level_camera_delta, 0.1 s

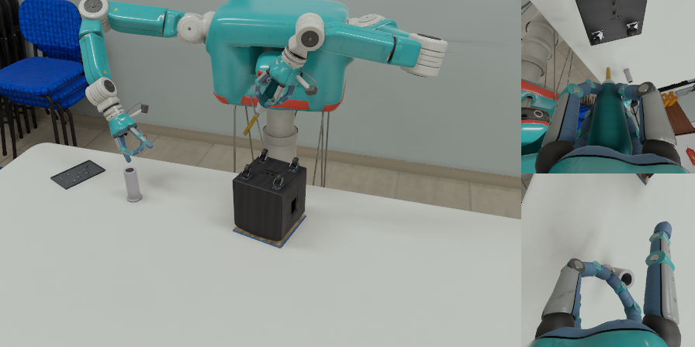R -379 802 1345, 49 79 -37, -62 2 -78, 0, tips 0 -5 111, 80 0 120, 0 6 111, -76 0 122. L 13 567 1223, -46 87 17, 3 21 -98, 27, tips 0 20 122, 20 0 122, 0 -20 122, -21 0 122. Base. Camera 1693, -1 55 84, 100 1 0

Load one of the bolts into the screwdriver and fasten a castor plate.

R537503482492498494500t500507494i504500497m500488491r500500500 L456519510502501510485t500470480i459502462m497541467r542502462 B500500500
